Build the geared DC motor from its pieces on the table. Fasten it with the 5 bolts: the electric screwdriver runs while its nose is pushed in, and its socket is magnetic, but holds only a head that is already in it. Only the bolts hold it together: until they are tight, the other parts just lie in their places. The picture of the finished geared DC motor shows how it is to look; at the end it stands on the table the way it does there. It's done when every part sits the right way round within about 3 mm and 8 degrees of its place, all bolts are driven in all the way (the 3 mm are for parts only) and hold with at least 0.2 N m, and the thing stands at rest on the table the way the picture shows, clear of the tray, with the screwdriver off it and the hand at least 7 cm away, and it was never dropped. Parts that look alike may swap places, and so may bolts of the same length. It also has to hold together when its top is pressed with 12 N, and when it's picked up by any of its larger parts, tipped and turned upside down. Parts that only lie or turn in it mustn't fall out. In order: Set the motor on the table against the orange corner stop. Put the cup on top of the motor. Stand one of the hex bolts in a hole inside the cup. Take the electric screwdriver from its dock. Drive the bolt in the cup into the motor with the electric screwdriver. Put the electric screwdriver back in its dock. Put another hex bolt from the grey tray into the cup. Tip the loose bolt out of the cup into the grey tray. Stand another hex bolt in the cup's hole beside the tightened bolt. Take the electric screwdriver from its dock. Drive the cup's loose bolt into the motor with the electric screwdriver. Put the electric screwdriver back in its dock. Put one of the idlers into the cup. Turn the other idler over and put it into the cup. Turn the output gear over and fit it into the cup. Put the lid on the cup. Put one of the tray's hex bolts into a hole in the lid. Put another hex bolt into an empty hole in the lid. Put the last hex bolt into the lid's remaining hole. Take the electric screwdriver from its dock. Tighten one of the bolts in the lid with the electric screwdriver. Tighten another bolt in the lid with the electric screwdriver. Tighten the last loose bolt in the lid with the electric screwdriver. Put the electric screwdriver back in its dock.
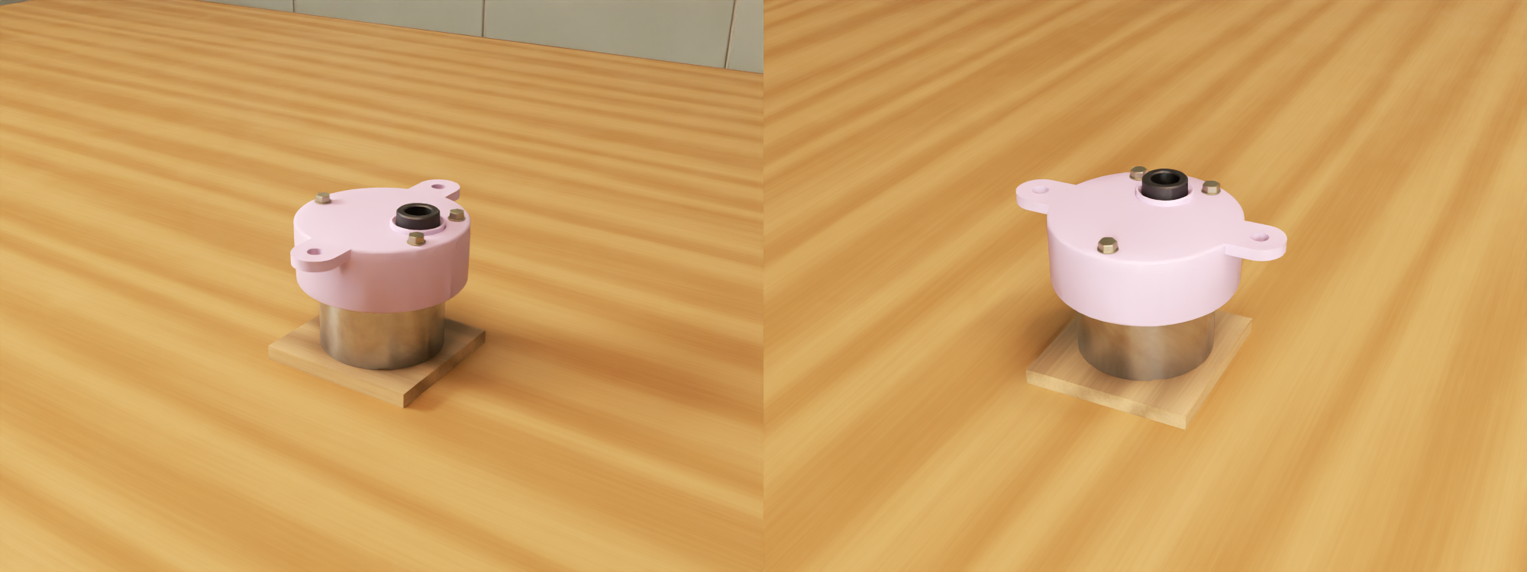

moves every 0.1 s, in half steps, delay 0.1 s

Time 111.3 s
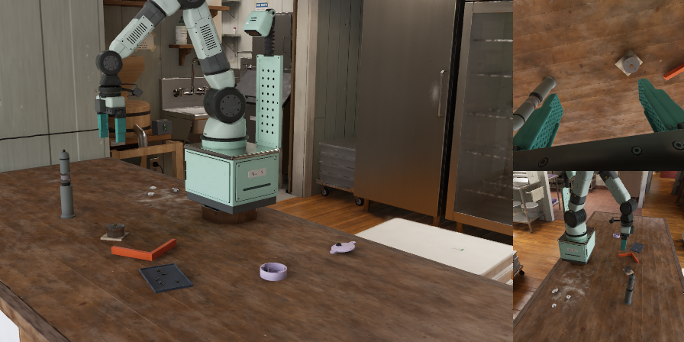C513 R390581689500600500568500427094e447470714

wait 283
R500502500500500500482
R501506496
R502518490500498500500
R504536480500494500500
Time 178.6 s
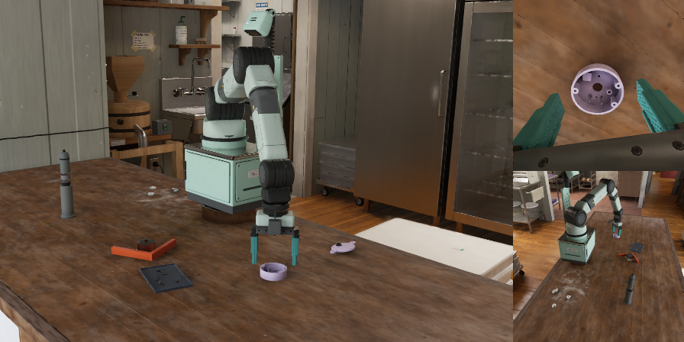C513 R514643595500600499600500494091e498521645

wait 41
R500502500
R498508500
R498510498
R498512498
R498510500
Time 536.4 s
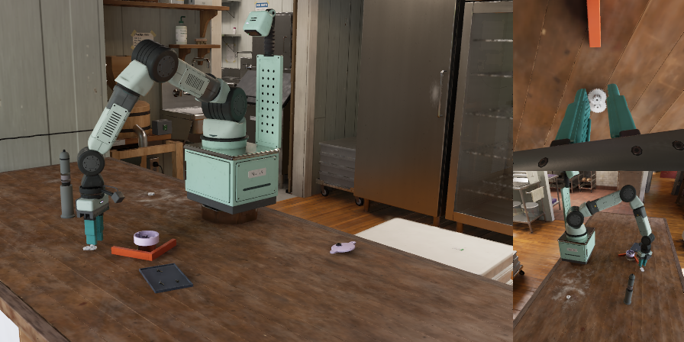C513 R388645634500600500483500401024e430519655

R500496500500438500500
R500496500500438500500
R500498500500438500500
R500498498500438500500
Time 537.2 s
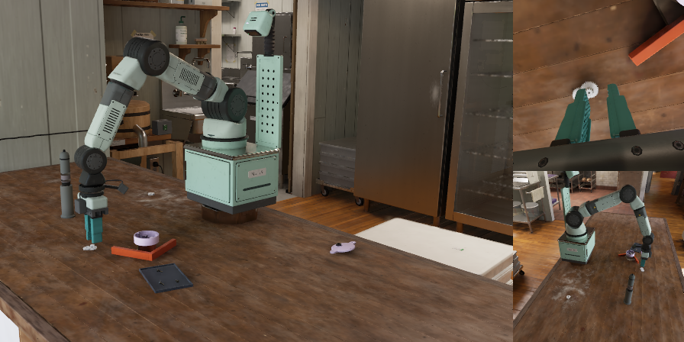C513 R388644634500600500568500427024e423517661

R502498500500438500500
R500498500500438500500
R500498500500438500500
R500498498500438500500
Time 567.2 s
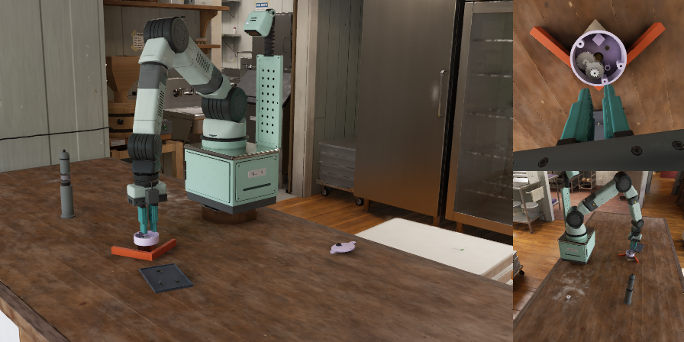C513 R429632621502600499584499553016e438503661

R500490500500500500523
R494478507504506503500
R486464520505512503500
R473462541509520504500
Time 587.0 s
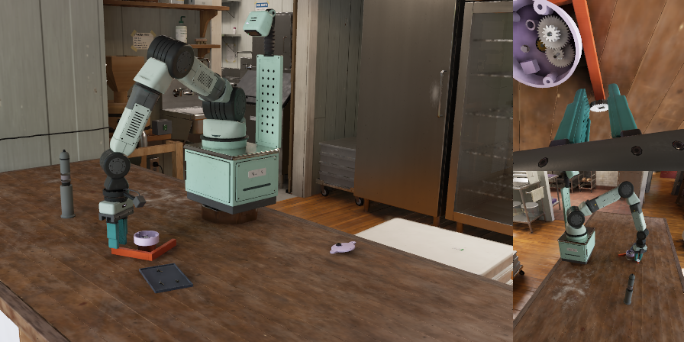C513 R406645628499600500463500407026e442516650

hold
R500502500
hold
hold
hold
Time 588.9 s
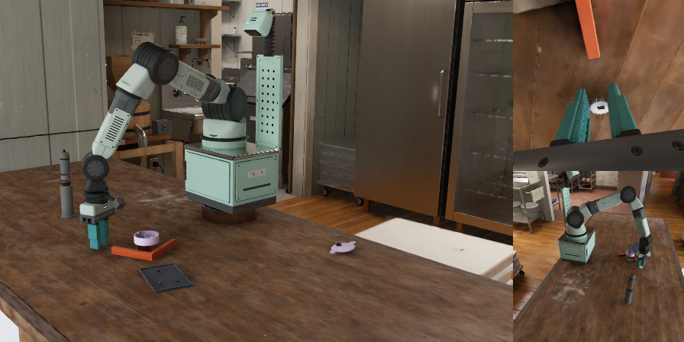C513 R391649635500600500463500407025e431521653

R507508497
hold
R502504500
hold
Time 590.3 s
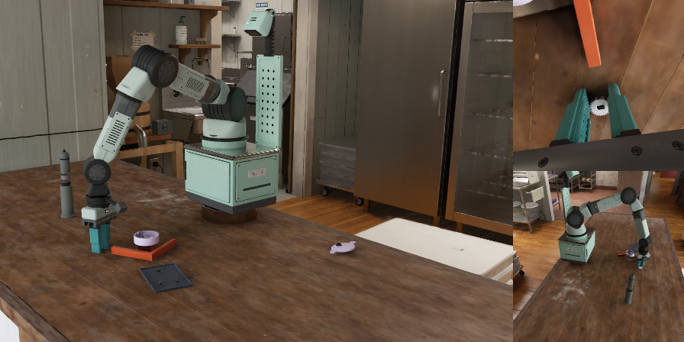C513 R392651635500600500463500407026e431523652

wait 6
R500500500500500500514
hold
R498498500
hold
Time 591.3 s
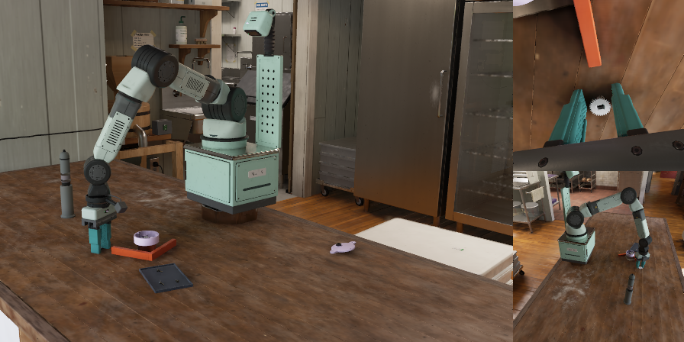C513 R392651635500600500463500407039e431523652

hold
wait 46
R500498500
R500494500500500500503
R500482500500496500500
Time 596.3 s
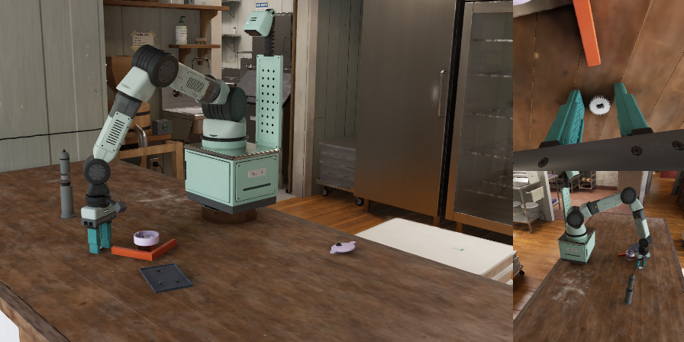C513 R392651635500600500463500407039e431523652

R498472502500492500500
R487468503500482500496
R476470505500474500500
R474476505500472500500
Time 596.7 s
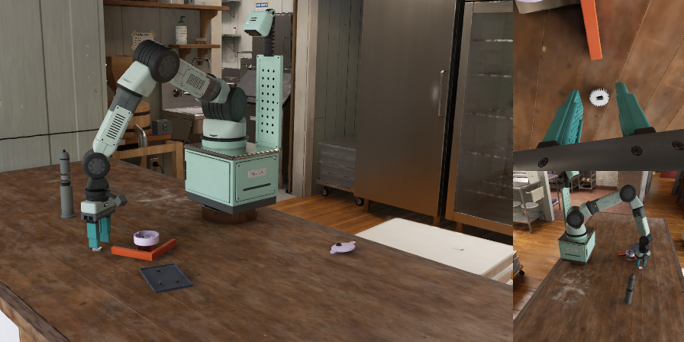C513 R391646635500600500469500405042e431519654

R479482504500476500500
R487488503500484498500
R494494501
R498498500500498500500
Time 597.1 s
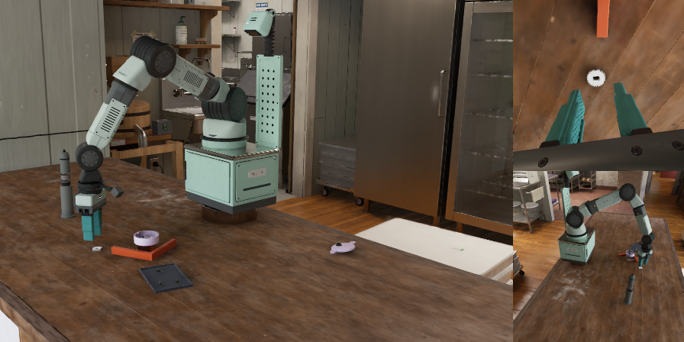C513 R386642636500600500486500401039e428517657

hold
hold
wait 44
R500502500500498500500
R504504501500496500500
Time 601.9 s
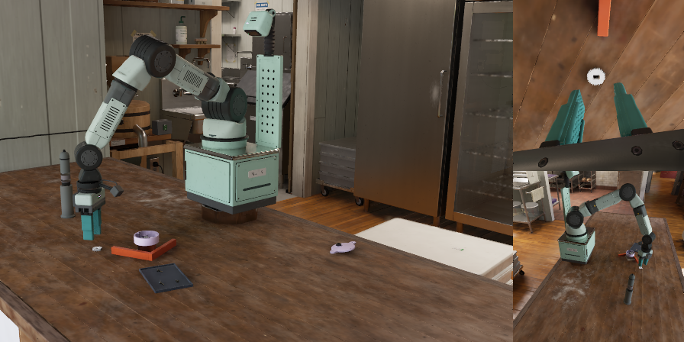C513 R386642636500600500486500401039e428516657

R508508500500490500500
R516516499500480500500
R523524499500474500500
R522528500500472500500
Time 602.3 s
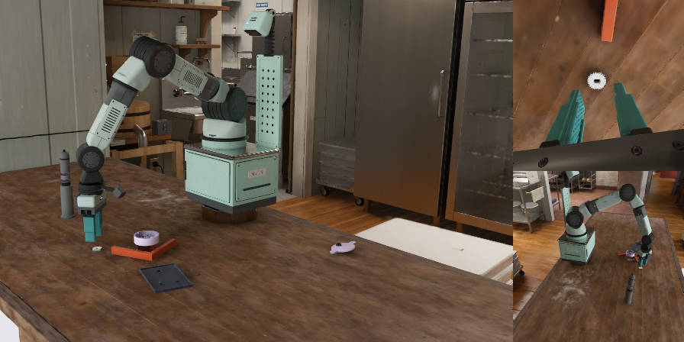C513 R388644636500600500494500400039e428517657

R516524499500476500500
R506516499500486500500
R502510500
hold
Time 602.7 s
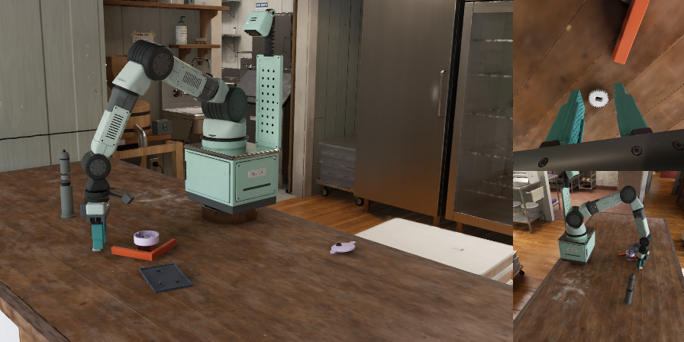C513 R391648636500600500510500400039e427519657

hold
hold
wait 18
R500502500
R498506498
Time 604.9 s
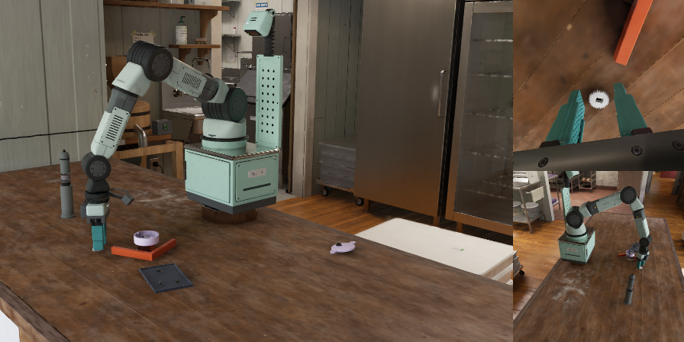C513 R391649636500600500511500401039e426520657

R498508500
R500508500
R502506500
R502506500
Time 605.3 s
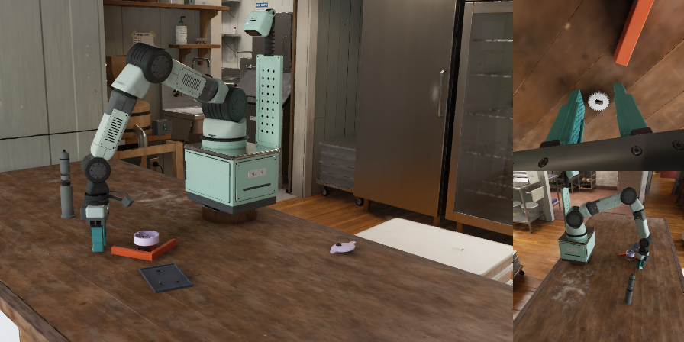C513 R391651636500600500511500401039e426521656

R502506502
hold
R500504500
R500506500
R500500500
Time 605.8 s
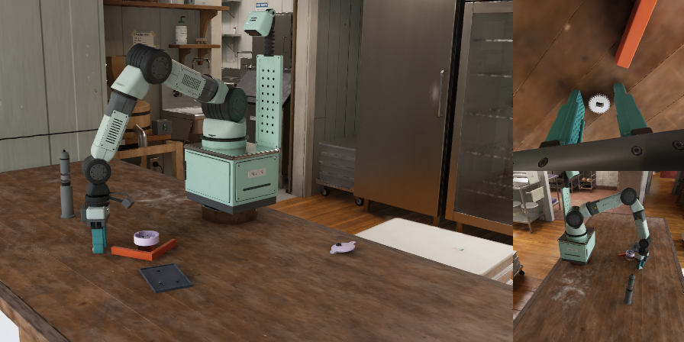C513 R391651636500600500511500401038e426522656

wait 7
R500498500
R498496500
R498496500500500500495
hold
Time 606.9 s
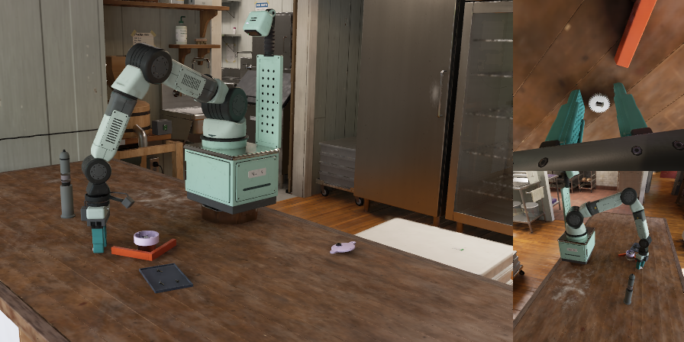C513 R391651636500600500511500401039e426521656

hold
R500500500500500500495
hold
R500500500500500500495
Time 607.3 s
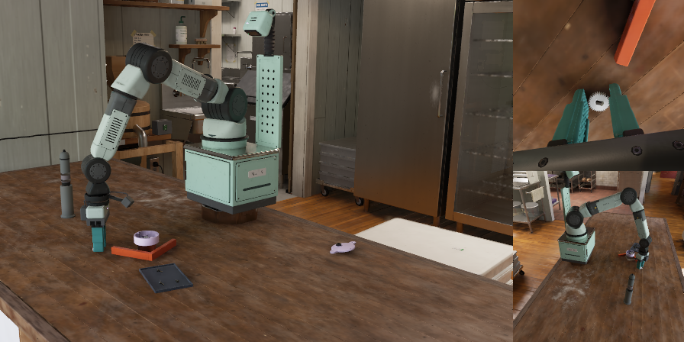C513 R391651636500600500511500401029e426521656

hold
R500500498500500500495
hold
hold
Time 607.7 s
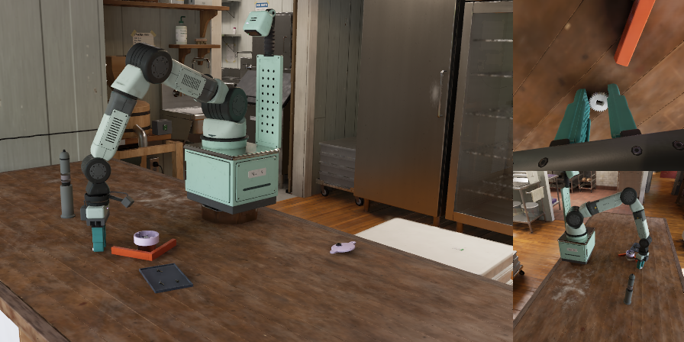C513 R391651636500600500511500401025e426521656

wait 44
R500496500
R500490500
R502474500500492500500
R502456498500482500500
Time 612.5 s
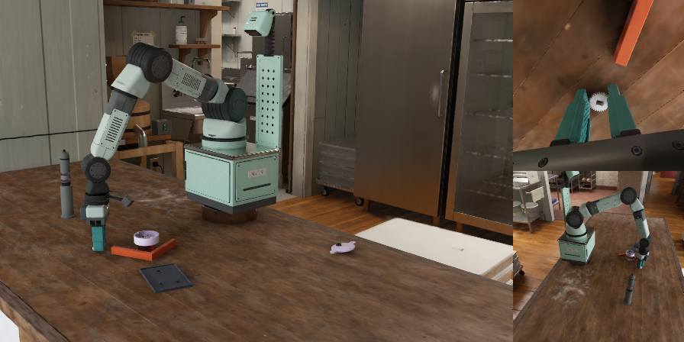C513 R391650636500600500511500401025e426520656

R509436498500472500500
R519424498500464500500
R536426495500460500500
R551438492500458498500
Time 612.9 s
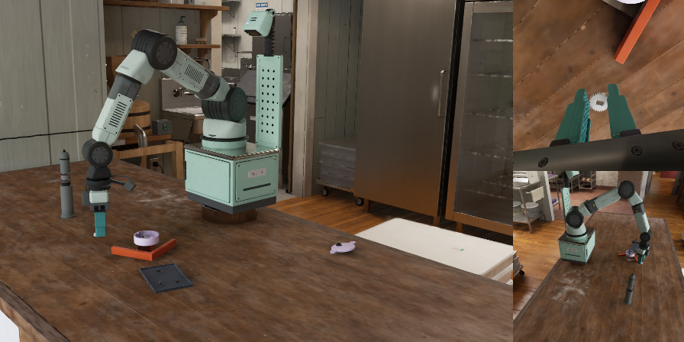C513 R393638635500600500529500404025e430510660

R565454491502458498500
R575466491502458500500
R580480490500458500500
R580490490500458498500
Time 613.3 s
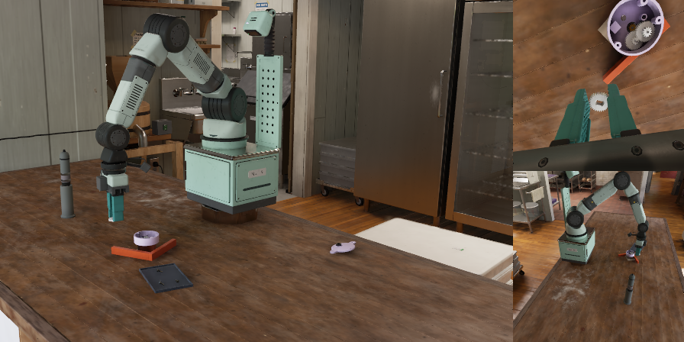C513 R406627634500600500557500418025e439500663

R578502489500460498500
R576510489500462498500
R565522491500464500500
R550532494500468500500
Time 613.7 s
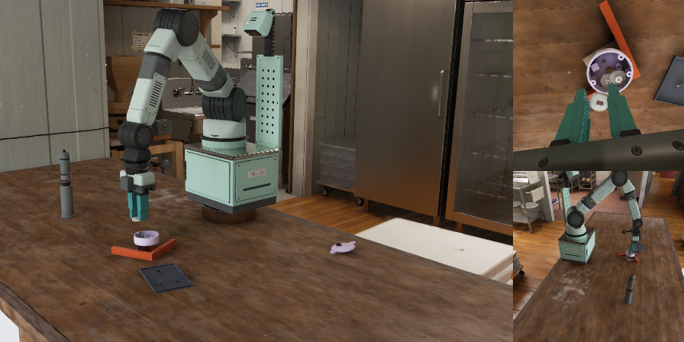C513 R422627631501600500578500438025e445496663

R531536496500478500500
R513528497500488500500
R502518498500494500500
R500510500
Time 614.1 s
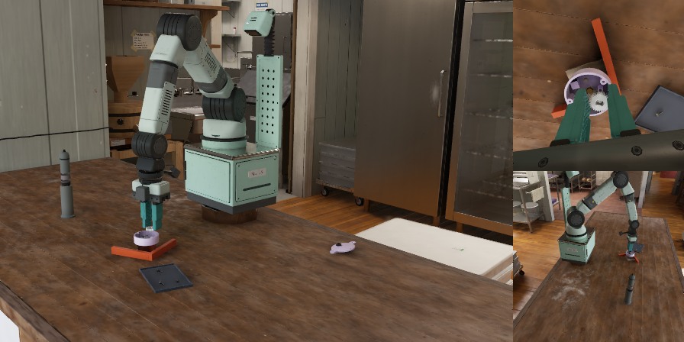C513 R430633630500600501588500452025e447500659

R500504500
hold
hold
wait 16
R500504500
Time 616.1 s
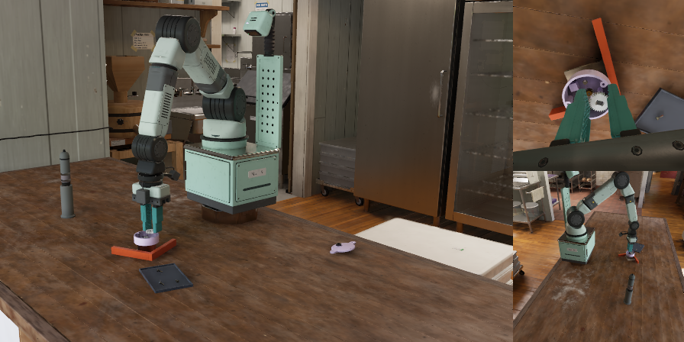C513 R430635630500600500588500453025e446501658

R500510500
R502512502
hold
R500502500
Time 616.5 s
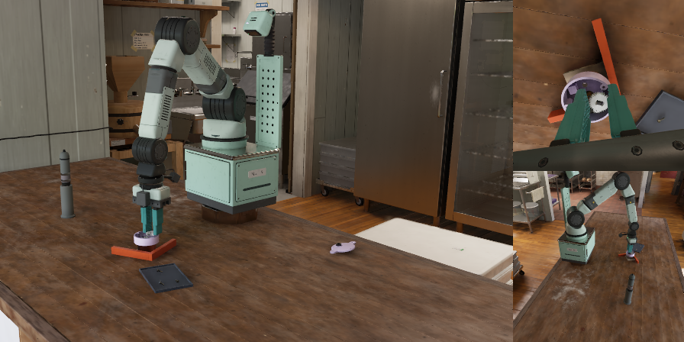C513 R430636631500600501588500453025e446502657

hold
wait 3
R500502500
R500504500
R500504500
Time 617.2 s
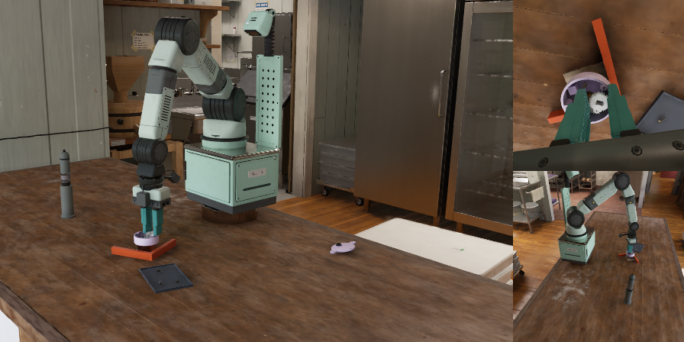C513 R430637630500600501588500453025e446503657

hold
hold
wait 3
R502500500
R504500499
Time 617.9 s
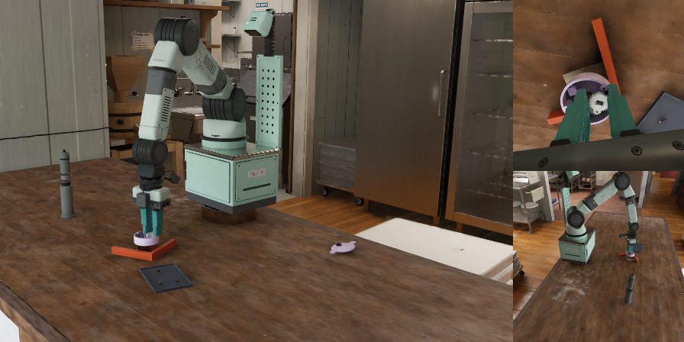C513 R430637630500600500588500453025e446503657

hold
hold
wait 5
R500502500
hold
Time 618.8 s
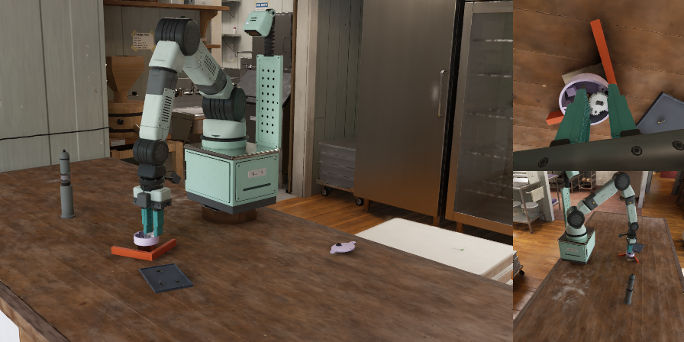C513 R430637630500600501588500453025e446503657

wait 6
R500500500500500500514
R500500500500500500506
hold
hold
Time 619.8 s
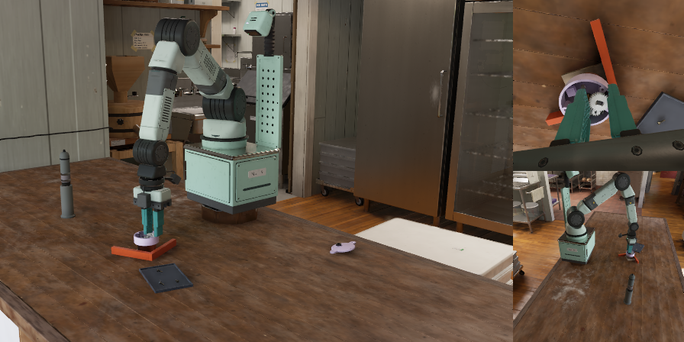C513 R430637630500600500588500453030e446503657

hold
R500498500
R500490498
R499480494
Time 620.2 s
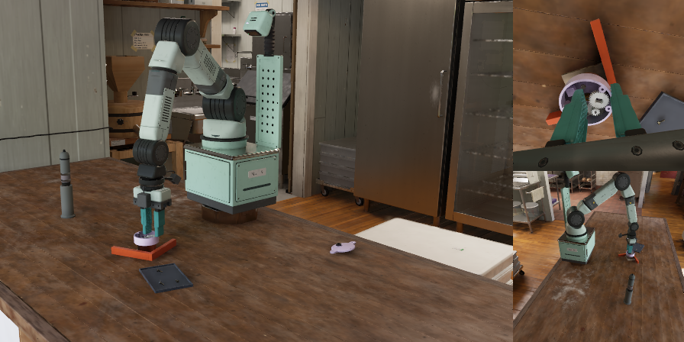C513 R430637630500600501588500453031e446503657

R493478484
R487484475
R483490472
R486494477
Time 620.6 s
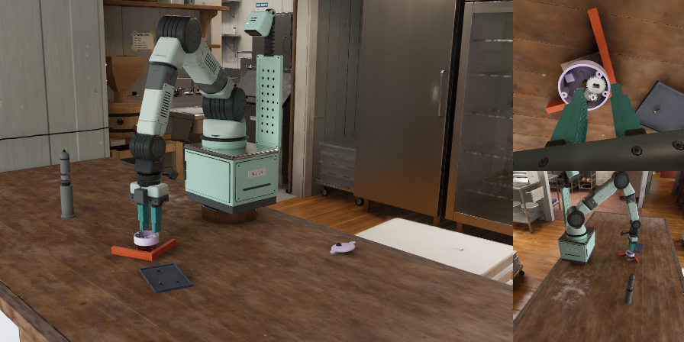C513 R429633626500600500588500453031e447501658

R489496483
R494500491
hold
hold
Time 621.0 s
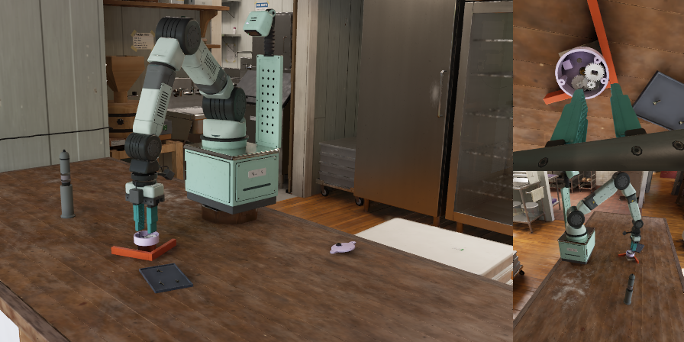C513 R427633623500600501588500453031e446502657

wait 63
R500498500500500500504
R502492498500498500500
R513488498500494500500
R535482497500488500497
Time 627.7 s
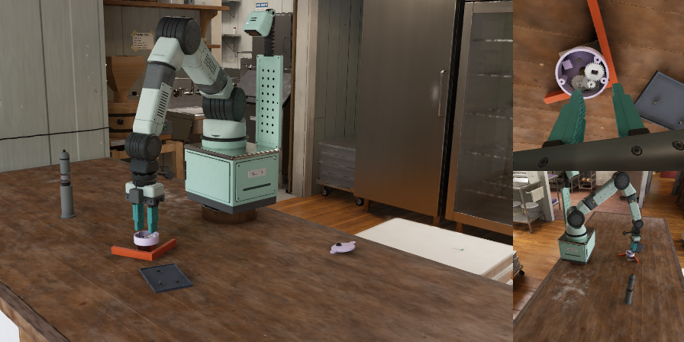C513 R427632623500600500589500454035e447502657

R558480496500482500500
R581480494500476500500
R595486497500472500500
R599490496500470500500
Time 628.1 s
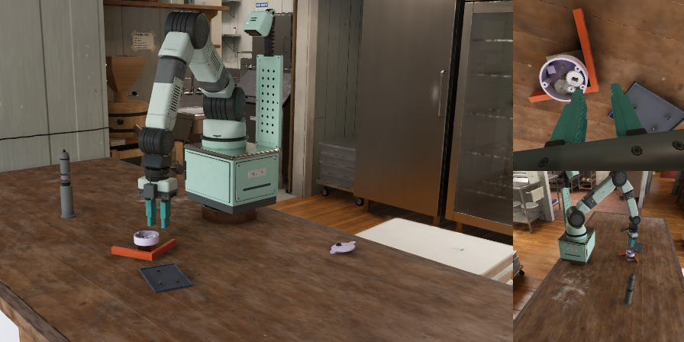C513 R436629623500600500593500463032e454498658

R598494498500470500500
R602496500500470500500
R601496504500470500500
R601498506500470500500
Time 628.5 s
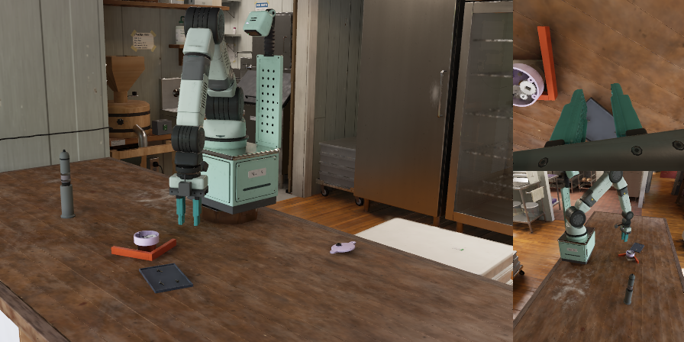C513 R459626622500600500599500486032e466495658

R603500507500470498500
R604500509500472498500
R603500513500472500500
R599500516500470500500
